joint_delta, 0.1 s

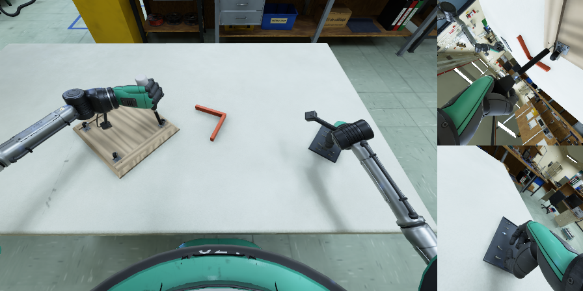R joints 1 35 -7 108 -1 -74 59, 468 -374 26, 6 -5 -100, 76 -65 8, 2, tips 18 34 106, 18 60 108, 6 44 74, -10 41 66, -21 39 60. L joints 36 53 -45 83 -32 42 -10, 595 190 170, 91 -42 -7, 42 89 15, 0, tips 35 -64 102, 20 -38 68, 6 -36 68, -9 -32 62, -22 -31 61. Torso joints 281. Base. Head 0 52. Camera 112 0 562, 54 0 -84, 0 -100 0

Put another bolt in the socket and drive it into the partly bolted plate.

R500500500500500500500499t499501500i500500500m500500500r500500500l500500500 L504500498495499504503500t500498500i501491489m500491493r499490493l500492488 B500500500 E500500
